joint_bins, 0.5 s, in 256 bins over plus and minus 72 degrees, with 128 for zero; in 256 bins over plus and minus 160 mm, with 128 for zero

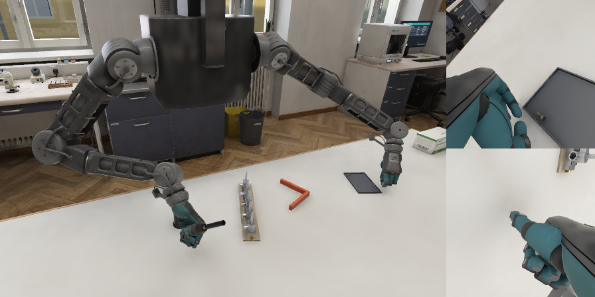R joints -13 46 -43 130 -12 -59 -41, 363 -195 73, 69 -48 -54, 19 84 -51, 0, tips 64 96 80, 22 33 65, 5 30 59, -11 30 63. L joints -25 61 12 58 116 -63 -99, 300 669 22, 0 0 -100, -74 67 0, 1, tips 17 -35 106, 18 -58 108, 6 -43 74, -10 -40 66. Torso joints 415. Base. Camera 903 -335 685, -80 37 -46, 42 91 1

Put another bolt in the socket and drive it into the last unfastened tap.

133 136 119 125 108 118 105 0 128 128 128 128 128 128 128 128 128 128 128 128 128 128 128 128 128 128 128 2 128 128 128 128 128 128 128 128 128 128 128 128 128 128 128 128
